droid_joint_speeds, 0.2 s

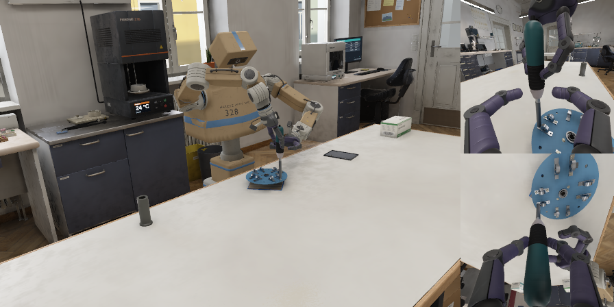R joints 123 21 -117 80 -55 33 -2, 506 -144 192, 12 34 -93, -94 34 0, 24, tips 0 -19 145, 0 21 146. L joints 65 17 -93 87 14 -2 153, 493 -118 165, 42 -91 0, -91 -42 0, 44, tips 0 31 130, 0 -30 131. Torso joints 401. Base. Camera 1536 -1216 643, -75 59 -31, 63 77 -7

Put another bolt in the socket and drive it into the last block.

[0.00, 0.00, 0.00, 0.00, 0.00, 0.00, 0.00, 0.93, 0.000, 0.000, 0.000, 0.000, 0.000, 0.000, -0.01, -0.08, 0.01, -0.09, -0.01, 0.01, 0.00, 0.65, 0.000, 0.000, 0.000, 0.000, 0.000, 0.000, 0.000, 0.000, 0.000, 0.00]
